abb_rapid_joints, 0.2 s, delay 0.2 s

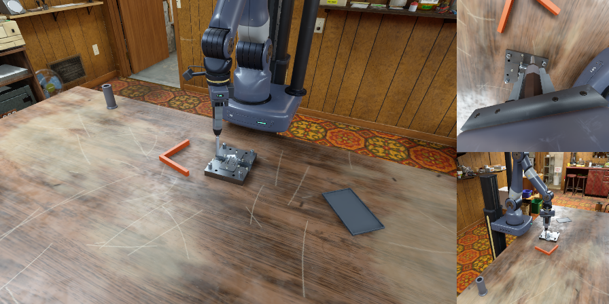R joints 0 18 118 -1 44 58, 353 -2 915, 0 -1 -100, -84 -54 1, 29. Torso joints 490. Base. Camera 984 309 1318, -73 -32 -60, -41 91 2
MoveAbsJ [0.2,17.7,118.4,-0.7,44.0,57.8], vmax, fine, tool0;
g_MoveTo 29.0;
Set_torso [490.0];
Set_base [0.0,0.0,0.0];

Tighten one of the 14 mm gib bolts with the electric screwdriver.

MoveAbsJ [0.4,18.3,118.6,-0.2,43.1,57.2], vmax, fine, tool0;
g_MoveTo 0.0;
